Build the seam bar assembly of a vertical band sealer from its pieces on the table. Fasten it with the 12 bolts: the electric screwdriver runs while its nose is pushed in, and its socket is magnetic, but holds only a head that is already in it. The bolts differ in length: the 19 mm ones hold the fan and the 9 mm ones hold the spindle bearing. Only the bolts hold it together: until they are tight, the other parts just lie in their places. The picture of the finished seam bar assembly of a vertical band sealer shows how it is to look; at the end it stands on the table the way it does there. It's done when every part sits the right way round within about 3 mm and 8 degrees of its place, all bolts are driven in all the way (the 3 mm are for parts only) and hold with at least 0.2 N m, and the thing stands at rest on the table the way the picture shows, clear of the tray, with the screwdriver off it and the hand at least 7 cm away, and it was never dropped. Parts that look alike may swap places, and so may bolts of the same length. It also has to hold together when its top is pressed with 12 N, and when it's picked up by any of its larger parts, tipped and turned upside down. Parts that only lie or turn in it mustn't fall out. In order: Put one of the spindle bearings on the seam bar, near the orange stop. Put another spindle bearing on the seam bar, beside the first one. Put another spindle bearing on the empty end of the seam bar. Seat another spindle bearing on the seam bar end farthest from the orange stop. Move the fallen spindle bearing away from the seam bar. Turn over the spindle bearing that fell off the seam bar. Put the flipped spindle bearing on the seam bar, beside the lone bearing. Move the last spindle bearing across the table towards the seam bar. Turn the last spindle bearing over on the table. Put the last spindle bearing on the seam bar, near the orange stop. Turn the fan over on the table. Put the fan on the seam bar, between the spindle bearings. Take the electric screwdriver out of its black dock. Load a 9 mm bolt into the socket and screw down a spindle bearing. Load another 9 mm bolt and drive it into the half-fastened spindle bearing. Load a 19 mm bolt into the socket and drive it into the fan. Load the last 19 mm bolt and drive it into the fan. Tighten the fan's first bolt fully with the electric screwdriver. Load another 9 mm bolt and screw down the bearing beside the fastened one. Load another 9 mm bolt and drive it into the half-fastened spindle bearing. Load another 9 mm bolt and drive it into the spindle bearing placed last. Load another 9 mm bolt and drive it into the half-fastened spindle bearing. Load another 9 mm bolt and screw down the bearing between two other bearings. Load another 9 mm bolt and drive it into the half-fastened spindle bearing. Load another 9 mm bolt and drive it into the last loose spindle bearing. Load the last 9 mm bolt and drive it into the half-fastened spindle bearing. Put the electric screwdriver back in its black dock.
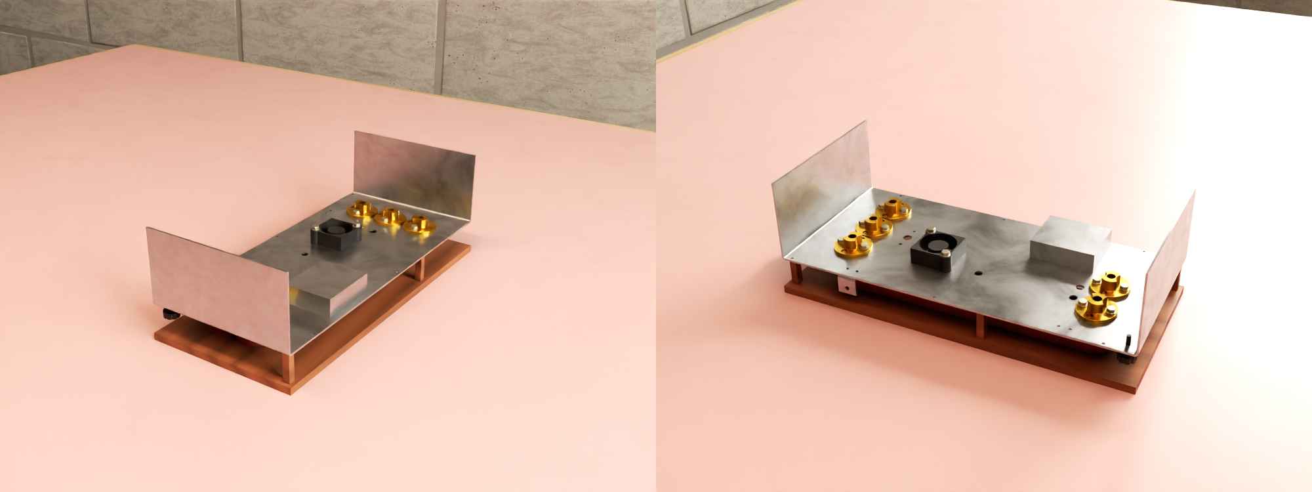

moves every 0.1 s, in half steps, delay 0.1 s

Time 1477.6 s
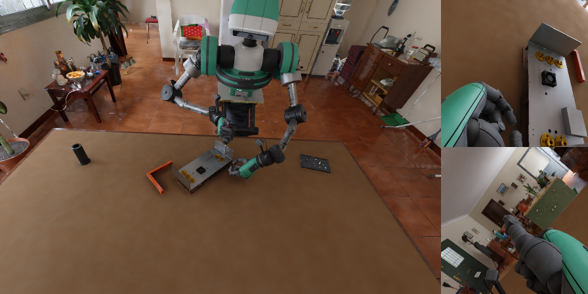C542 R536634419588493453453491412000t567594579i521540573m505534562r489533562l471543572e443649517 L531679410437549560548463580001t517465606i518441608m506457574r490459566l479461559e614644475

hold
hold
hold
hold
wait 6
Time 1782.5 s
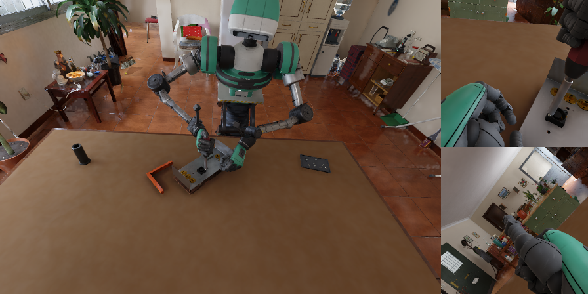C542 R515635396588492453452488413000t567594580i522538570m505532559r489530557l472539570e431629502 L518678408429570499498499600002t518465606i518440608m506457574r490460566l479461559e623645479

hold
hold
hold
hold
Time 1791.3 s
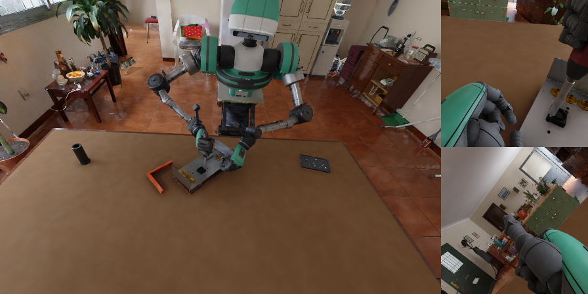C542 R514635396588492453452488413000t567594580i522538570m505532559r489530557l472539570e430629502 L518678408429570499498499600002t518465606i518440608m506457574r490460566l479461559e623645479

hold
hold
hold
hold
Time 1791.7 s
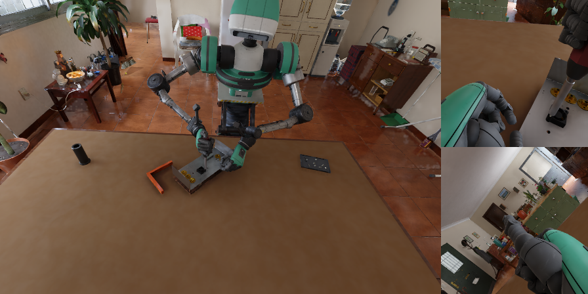C542 R514635396588492453452488413000t567594580i522538570m505532559r489530557l472539570e430629502 L518678408429570499498499600002t518465606i518440608m506457574r490460566l479461559e623645479

hold
hold
hold
hold
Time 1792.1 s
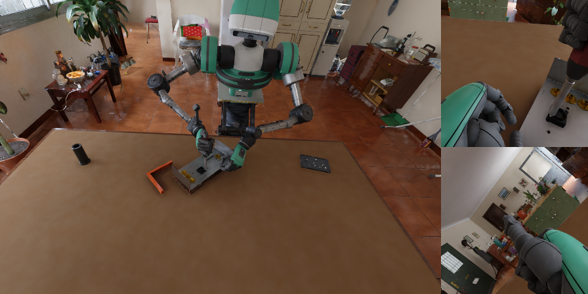C542 R514635396588492453452488413000t567594580i522538570m505532559r489530557l472539570e430629502 L518678408429570499498499600002t518465606i518440608m506457574r490460566l479461559e623645479

hold
hold
hold
hold
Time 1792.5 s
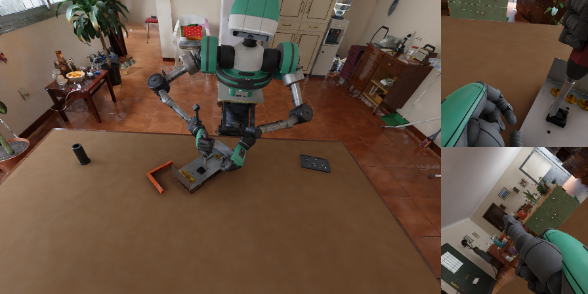C542 R514635396588492453452488413000t567594580i522538570m505532559r489530557l472539570e430629502 L518678408429570499498499600002t518465606i518440608m506457574r490460566l479461559e623645479

hold
hold
hold
hold
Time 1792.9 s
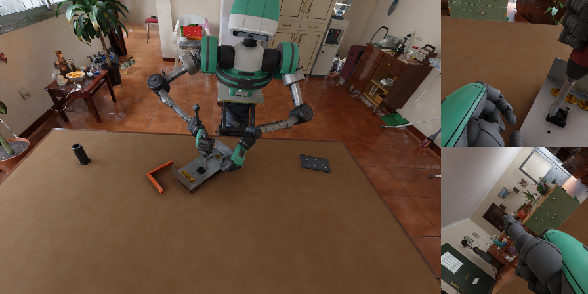C542 R514635396588492453452488413000t567594580i522538570m505532559r489530557l472539570e430629502 L518678408429570499498499600002t518465606i518440608m506457574r490460566l479461559e623645479

hold
hold
hold
hold
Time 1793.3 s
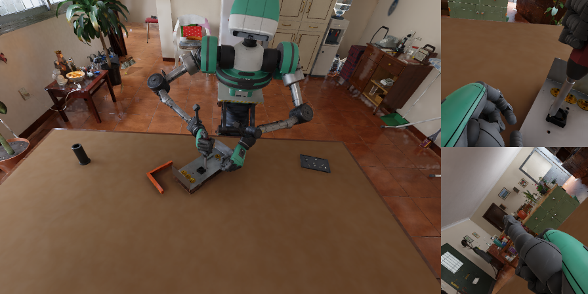C542 R514635396588492453452488413000t567594580i522538570m505532559r489530557l472539570e430629502 L518678408429570499498499600002t518465606i518440608m506457574r490460566l479461559e623645479

hold
hold
hold
hold
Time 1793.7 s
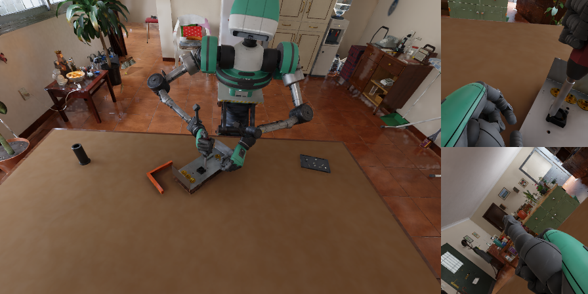C542 R514635396588492453452488413000t567594580i522538570m505532559r489530557l472539570e430629502 L518678408429570499498499600002t518465606i518440608m506457574r490460566l479461559e623645479

hold
hold
hold
hold
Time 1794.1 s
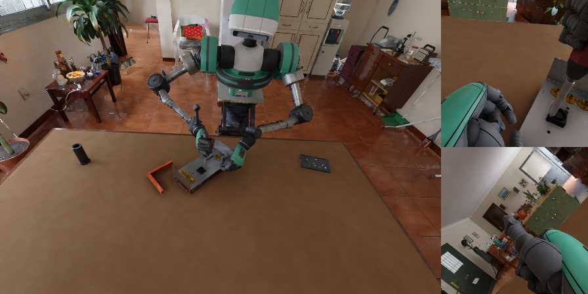C542 R514635396588492453452488413000t567594580i522538570m505532559r489530557l472539570e430629502 L518678408429570499498499600002t518465606i518440608m506457574r490460566l479461559e623645479

hold
hold
hold
hold
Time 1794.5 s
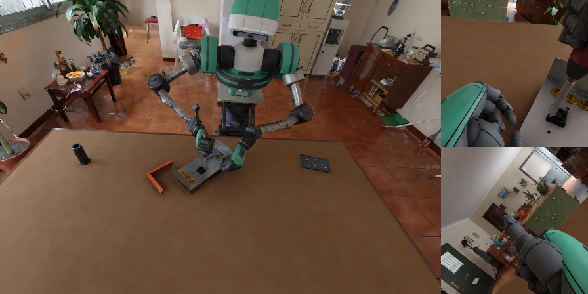C542 R514635396588492453452488413000t567594580i522538570m505532559r489530557l472539570e430629502 L518678408429570499498499600002t518465606i518440608m506457574r490460566l479461559e623645479

hold
hold
hold
hold
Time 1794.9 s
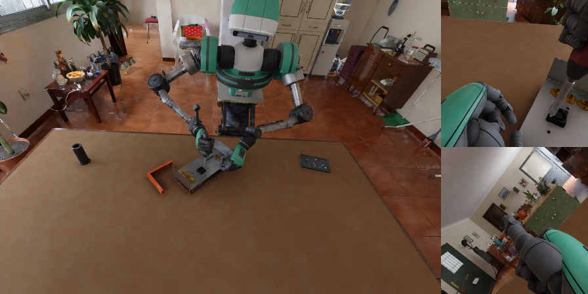C542 R514635396588492453452488413000t567594580i522538570m505532559r489530557l472539570e430629502 L518678408429570499498499600002t518465606i518440608m506457574r490460566l479461559e623645479

hold
hold
hold
hold
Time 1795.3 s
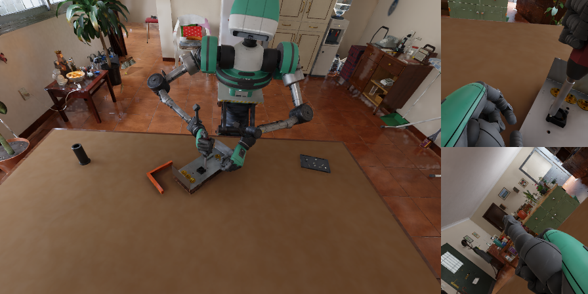C542 R514635396588492453452488413000t567594580i522538570m505532559r489530557l472539570e430629502 L518678408429570499498499600002t518465606i518440608m506457574r490460566l479461559e623645479

hold
hold
hold
R496508499
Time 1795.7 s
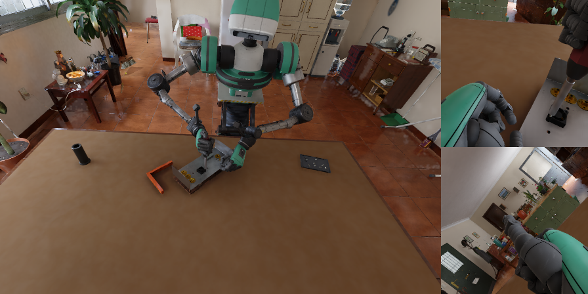C542 R514635396588492453452488413000t567594580i522538570m505532559r489530557l472539570e430629502 L518678408429570499498499600002t518465606i518440608m506457574r490460566l479461559e623645479

hold
R497508498
hold
hold
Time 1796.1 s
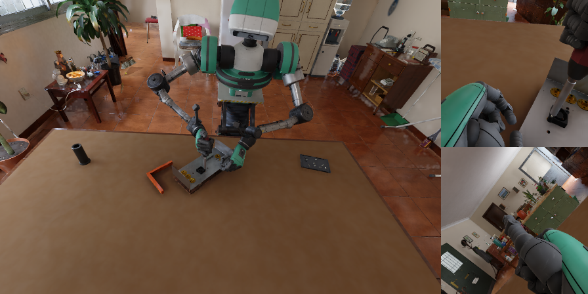C542 R514635396588492453452488413000t567594580i522538570m505532559r489530557l472539570e430629502 L518678408429570499498499600002t518465606i518440608m506457574r490460566l479461559e623645479

R500506500
hold
hold
hold
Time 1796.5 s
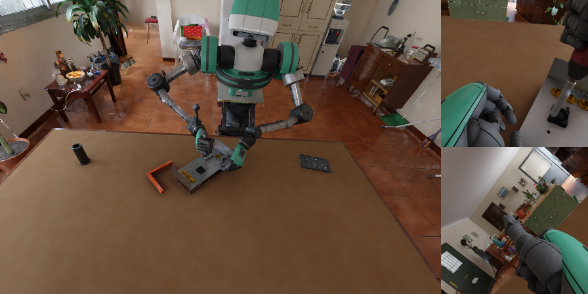C542 R514635396588493453452489413000t567594580i522538570m505532559r489530557l472539570e430628502 L518678408429570499498499600002t518465606i518440608m506457574r490460566l479461559e623645479

hold
hold
hold
hold
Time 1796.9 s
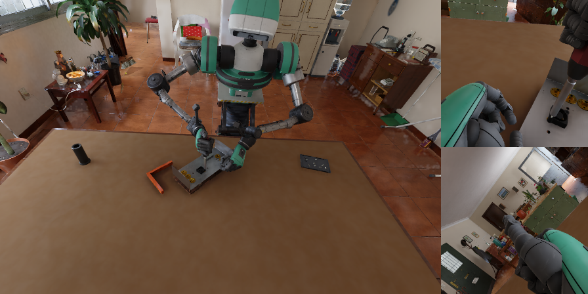C542 R514635396588492453452489413000t567594580i522538570m505532559r489530557l472539570e430629502 L518678408429570499498499600002t518465606i518440608m506457574r490460566l479461559e623645479

hold
hold
hold
hold
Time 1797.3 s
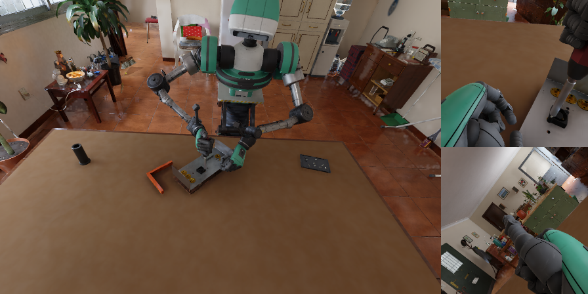C542 R514635396588492453452489413000t567594580i522538570m505532559r489530557l472539570e430629502 L518678408429570499498499600002t518465606i518440608m506457574r490460566l479461559e623645479

hold
hold
hold
hold
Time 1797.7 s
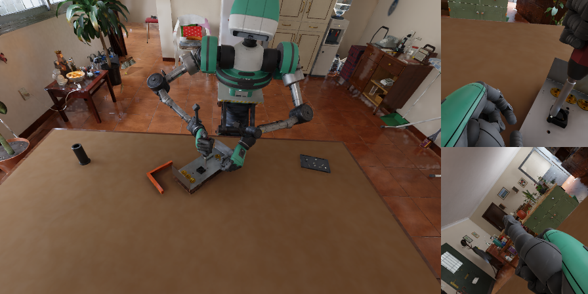C542 R514635396588492453452489413000t567594580i522538570m505532559r489530557l472539570e430629502 L518678408429570499498499600002t518465606i518440608m506457574r490460566l479461559e623645479

hold
hold
hold
hold
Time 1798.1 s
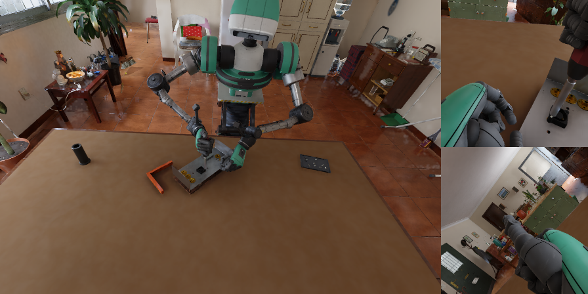C542 R514635396588492453452489413000t567594580i522538570m505532559r489530557l472539570e430629502 L518678408429570499498499600002t518465606i518440608m506457574r490460566l479461559e623645479

hold
hold
hold
hold
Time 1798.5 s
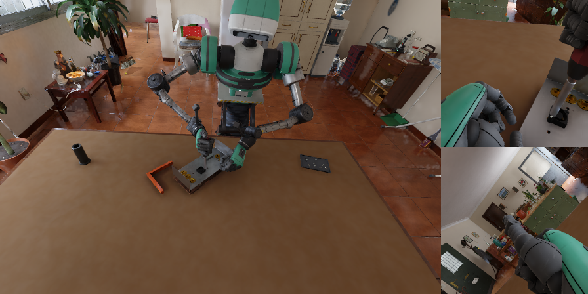C542 R514635396588492453452489413000t567594580i522538570m505532559r489530557l472539570e430629502 L518678408429570499498499600002t518465606i518440608m506457574r490460566l479461559e623645479

hold
hold
hold
hold
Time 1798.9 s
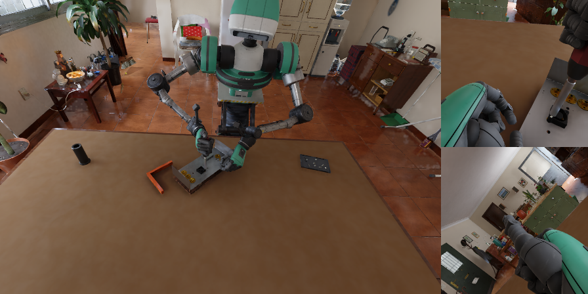C542 R514635396588492453452489413000t567594580i522538570m505532559r489530557l472539570e430629502 L518678408429570499498499600002t518465606i518440608m506457574r490460566l479461559e623645479

hold
hold
hold
hold
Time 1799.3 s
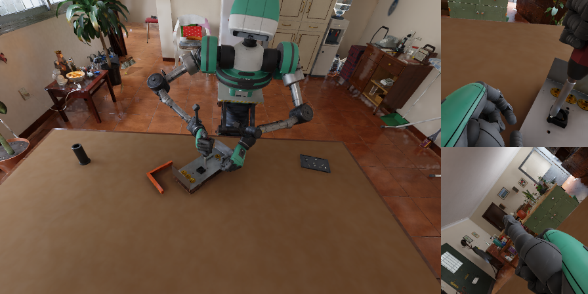C542 R514635396588492453452489413000t567594580i522538570m505532559r489530557l472539570e430629502 L518678408429570499498499600002t518465606i518440608m506457574r490460566l479461559e623645479

hold
hold
hold
hold
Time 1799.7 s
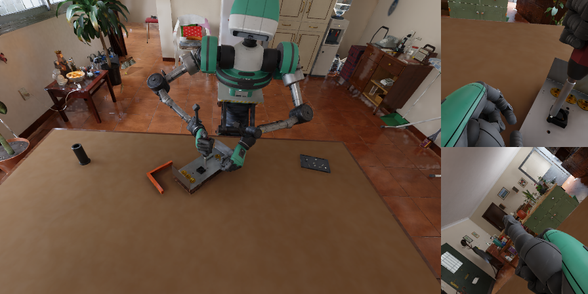C542 R514635396588492453452489413000t567594580i522538570m505532559r489530557l472539570e430629502 L518678408429570499498499600002t518465606i518440608m506457574r490460566l479461559e623645479

hold
hold
hold
hold
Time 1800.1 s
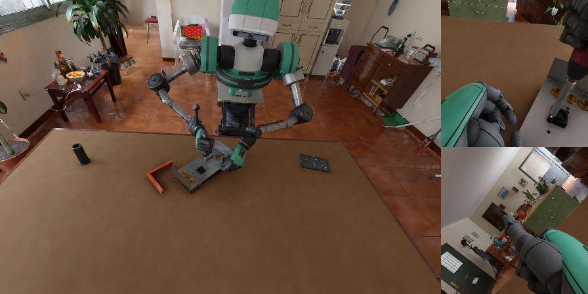C542 R514635396588492453452489413000t567594580i522538570m505532559r489530557l472539570e430629502 L518678408429570499498499600002t518465606i518440608m506457574r490460566l479461559e623645479

hold
hold
hold
hold
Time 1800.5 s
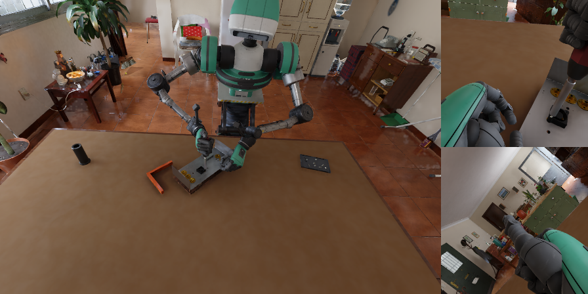C542 R514635396588492453452489413000t567594580i522538570m505532559r489530557l472539570e430629502 L518678408429570499498499600002t518465606i518440608m506457574r490460566l479461559e623645479

hold
hold
hold
hold
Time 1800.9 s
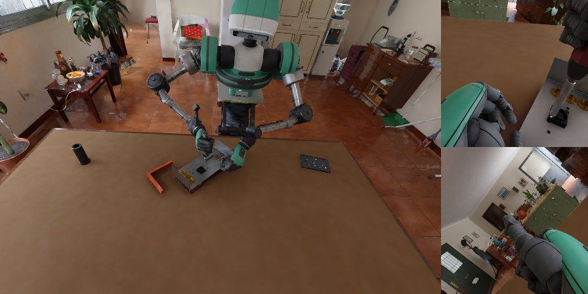C542 R514635396588492453452488413000t567594580i522538570m505532559r489530557l472539570e430629502 L518678408429570499498499600002t518465606i518440608m506457574r490460566l479461559e623645479

hold
hold
hold
hold
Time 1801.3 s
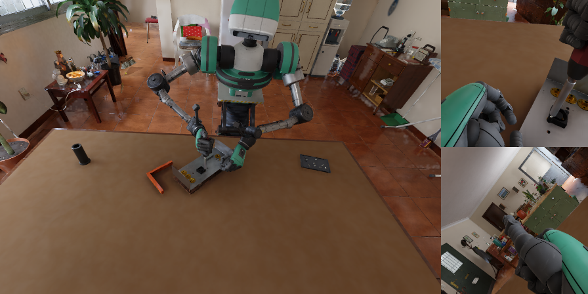C542 R514635396588492453452489413000t567594580i522538570m505532559r489530557l472539570e430629502 L518678408429570499498499600002t518465606i518440608m506457574r490460566l479461559e623645479

hold
hold
hold
hold
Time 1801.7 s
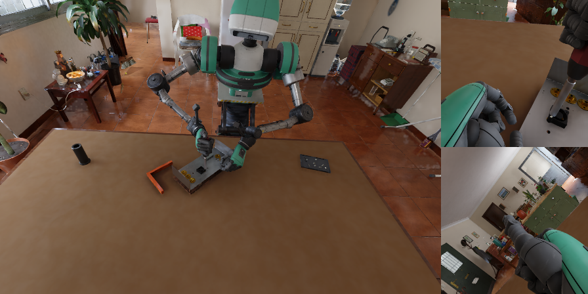C542 R514635396588492453452488413000t567594580i522538570m505532559r489530557l472539570e430629502 L518678408429570499498499600002t518465606i518440608m506457574r490460566l479461559e623645479

hold
hold
hold
hold
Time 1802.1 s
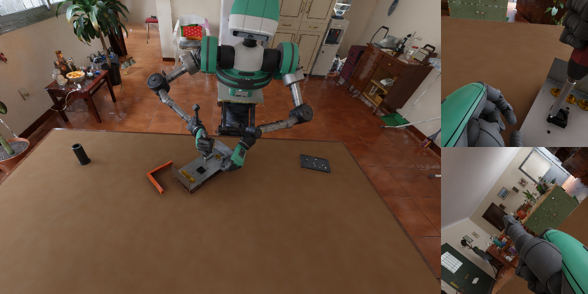C542 R514635396588492453452488413000t567594580i522538570m505532559r489530557l472539570e430629502 L518678408429570499498499600002t518465606i518440608m506457574r490460566l479461559e623645479

hold
hold
hold
hold
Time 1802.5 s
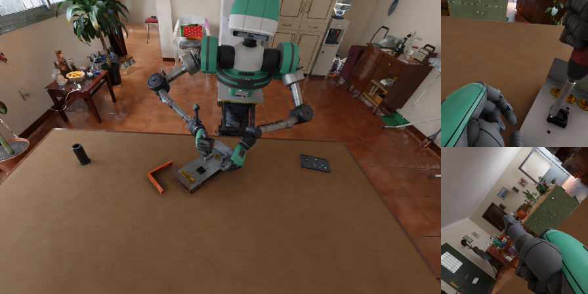C542 R514635396588492453452488413000t567594580i522538570m505532559r489530557l472539570e430629502 L518678408429570499498499600002t518465606i518440608m506457574r490460566l479461559e623645479

hold
hold
hold
hold
